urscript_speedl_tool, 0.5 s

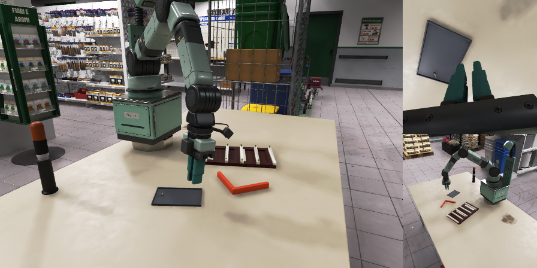R -18 354 665, -10 99 -7, 56 0 -83, 14. Camera 450, 0 32 95, 100 0 0

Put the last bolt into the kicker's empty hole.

speedl(in_tool([-0.048, -0.084, 0.026, 0.06, -0.62, 0.18]), a=5)
rq_move(217)
